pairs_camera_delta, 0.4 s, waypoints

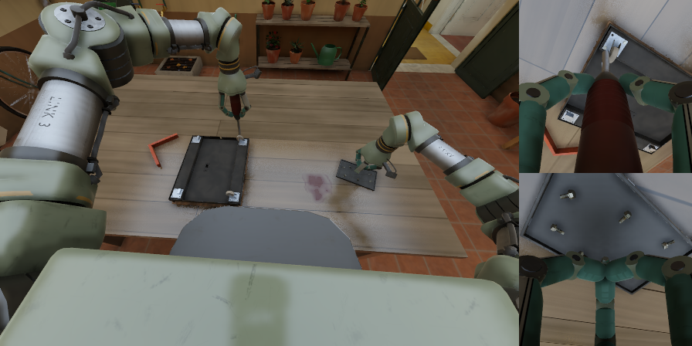R 402 -22 697, -3 44 90, -95 -28 11, 0, tips 0 -9 131, 7 4 131, -6 3 131. L -84 -225 635, 2 53 85, 83 46 -31, 26, tips 0 22 145, 17 -9 145, -18 -10 145. Base. Camera 1367, 0 -53 -85

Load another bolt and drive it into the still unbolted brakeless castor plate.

R: position x=-30 y=-2 z=-17 rotation rx=+1.5 ry=-14.2 rz=-20.4 thumb thumb_x=+0 thumb_y=+1 thumb_z=-1 index index_x=-2 index_y=-2 index_z=-2 middle middle_x=+3 middle_y=-1 middle_z=-2 | L: position x=+13 y=+33 z=-35 rotation rx=+0.9 ry=+17.8 rz=+4.3 grip=-15 thumb thumb_x=+1 thumb_y=-23 thumb_z=-12 index index_x=-24 index_y=+21 index_z=-20 middle middle_x=+24 middle_y=+12 middle_z=-15
